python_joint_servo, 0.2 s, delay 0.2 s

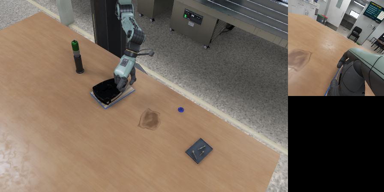R joints 18 7 100 -25 -71 51, 597 -237 81, 20 -1 -98, 41 -91 9, 26, tips 22 25 128, 22 88 130, 8 52 89, -14 49 79. Torso joints 670. Base. Camera 1300 -622 998, -52 37 -77, 50 86 7
arm.servo_j([0.312, 0.121, 1.754, -0.444, -1.245, 0.894])
arm.gripper.move(0.026)
arm.move_thumb(0.022, 0.025, 0.128)
arm.move_index(0.022, 0.088, 0.130)
arm.move_middle(0.008, 0.052, 0.089)
arm.move_ring(-0.014, 0.049, 0.079)
torso.move(0.670)
base.move(0.000, 0.000, 0.000)

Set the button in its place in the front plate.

arm.servo_j([0.202, 0.213, 1.630, -0.414, -1.227, 0.808])
arm.gripper.move(0.027)
arm.move_middle(0.008, 0.053, 0.089)
